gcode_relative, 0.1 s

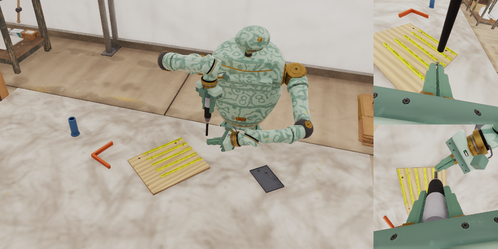R 539 -132 315, -1 0 -100, 55 83 -1, 30. L 541 -117 127, -16 -90 -41, -98 19 -1, 2. Base. Camera 1832 58 1240, -77 -17 -61, -22 98 0

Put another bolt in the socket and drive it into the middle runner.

T1 G91 G1 X-0.5 Y0.7 Z-5.0 A0.0 B0.0 C0.0 S20.7
T2 G91 G1 X0.0 Y0.0 Z0.0 A0.0 B0.0 C0.0 S0.0
